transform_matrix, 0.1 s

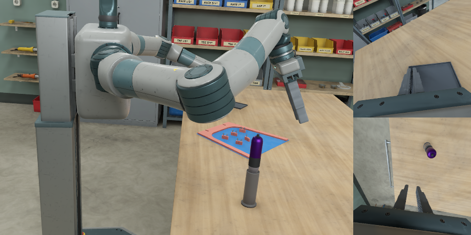R 585 -418 312, 40 -14 -90, 19 98 -6, 27. L 694 732 22, 35 63 -70, 80 -58 -12, 6. Base. Camera 103 -1354 632, 14 93 -33, 99 -13 6
right matrix: -0.895 0.188 0.404 0.585 0.144 0.980 -0.136 -0.418 -0.421 -0.064 -0.905 0.312; gripper: 0.027
left matrix: 0.484 0.804 0.346 0.694 0.519 -0.582 0.626 0.732 0.705 -0.124 -0.699 0.022; gripper: 0.006
base: 0.000 0.000 0.000

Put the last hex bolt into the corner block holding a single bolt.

right matrix: -0.896 0.188 0.403 0.585 0.144 0.980 -0.137 -0.418 -0.421 -0.065 -0.905 0.312
left matrix: 0.484 0.805 0.343 0.695 0.525 -0.581 0.622 0.731 0.700 -0.121 -0.704 0.031; gripper: 0.000
